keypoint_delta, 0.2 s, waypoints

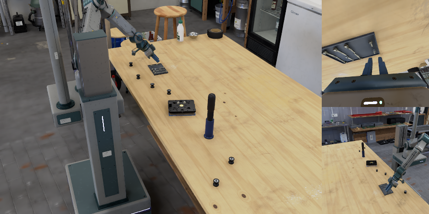R -37 959 2098, 58 78 22, -19 -13 97, 17. Base. Camera 1006, -1 54 84, 100 1 0

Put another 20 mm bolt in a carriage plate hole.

R499508502501500501501500501 B500500500
